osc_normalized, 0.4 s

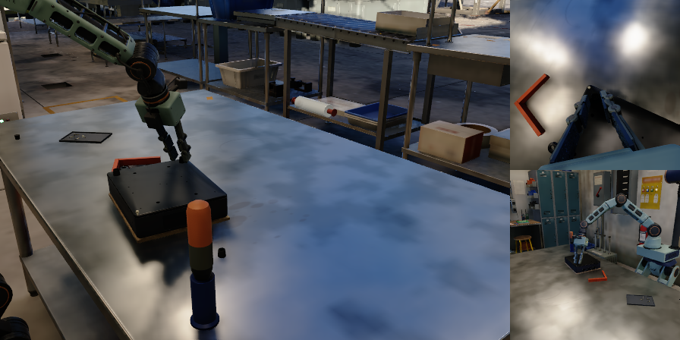R 621 -231 93, 37 22 -91, 51 -86 0, 27. Base. Camera 83 -1298 532, 55 74 -38, 80 -59 -1

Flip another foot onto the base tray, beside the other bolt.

[-0.001, 0.002, 0.138, 0.000, 0.000, 0.000, 0.61, 0.000, 0.000, 0.000]
